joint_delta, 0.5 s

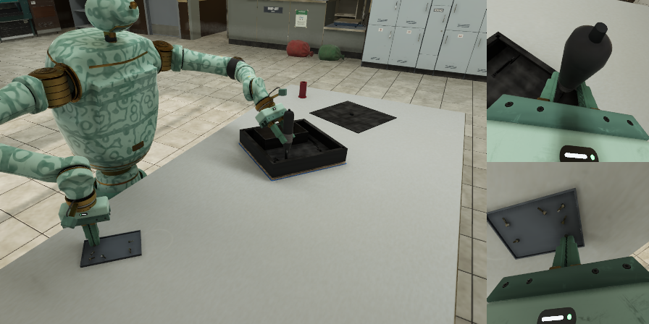R joints 102 83 -111 116 103 -83 -77, 405 -416 775, 1 0 -100, -69 -72 -1, 2. L joints 88 42 -80 95 62 -64 66, 699 181 898, 73 -19 -66, -24 -97 1, 35. Torso joints 221. Base. Camera 1088 -805 1407, -43 75 -50, 87 50 0

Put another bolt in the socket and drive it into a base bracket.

R499498499497499503498498 L490497499494487508500491 B500500500
